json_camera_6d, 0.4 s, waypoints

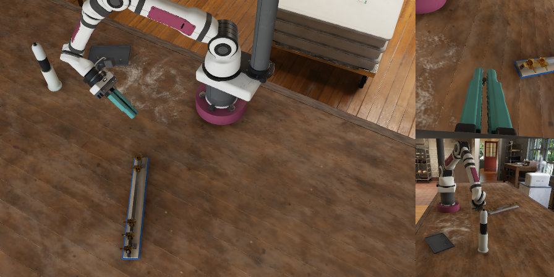R -231 -79 1274, 68 69 25, -35 61 -71, 6. Camera 1848, -1 -55 -84
{"arm": {"position": [-0.231, -0.079, 1.274], "rotation": [0.642, -0.393, -0.659, -0.352, 0.612, -0.708], "gripper": 0.006}}

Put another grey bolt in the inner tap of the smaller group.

{"arm": {"position": [-0.188, 0.026, 1.199], "rotation": [0.198, -0.446, -0.873, -0.513, 0.712, -0.480], "gripper": 0.007}}
